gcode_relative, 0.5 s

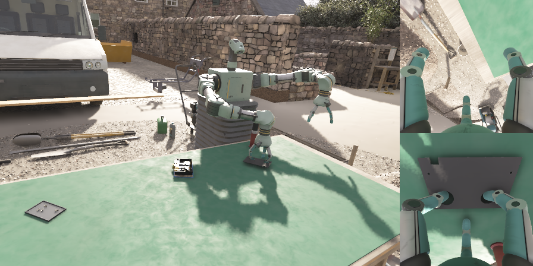R 567 -139 17, 1 1 -100, -100 -1 -1, 75, tips 0 -46 146, 40 22 146, -39 23 146. L 540 330 199, -1 0 -100, 0 -100 0, 142, tips 0 82 147, 71 -41 147, -71 -41 147. Base. Camera 1528 -1145 650, -80 49 -35, 50 86 7

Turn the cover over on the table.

T1 G91 G1 X-14.3 Y-51.1 Z0.2 A0.0 B-0.2 C25.4 S78.0
T1 M100 (index) 0.1 1.2 -0.1
T2 G91 G1 X0.0 Y-0.3 Z0.1
